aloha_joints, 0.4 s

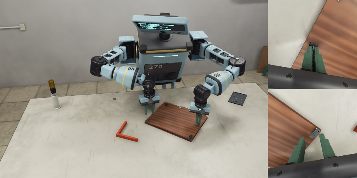R joints 129 36 -106 111 92 -77 64, 470 -145 87, 0 0 -100, 17 -98 0, 34. L joints 118 31 -101 94 -93 79 39, 532 142 40, -1 1 -100, -41 -91 -1, 3. Torso joints 357. Base. Camera 1675 -310 995, -85 5 -52, 8 100 -3
[2.068, 0.536, -1.759, 1.641, -1.615, 1.379, 0.688, 0.03, 2.249, 0.631, -1.847, 1.938, 1.613, -1.352, 1.111, 0.31, 0.357, 0.000, 0.000, 0.000]

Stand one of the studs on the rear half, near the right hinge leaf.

[2.064, 0.535, -1.761, 1.640, -1.621, 1.375, 0.688, 0.00, 2.249, 0.631, -1.846, 1.938, 1.612, -1.351, 1.111, 0.31, 0.357, 0.000, 0.000, 0.000]
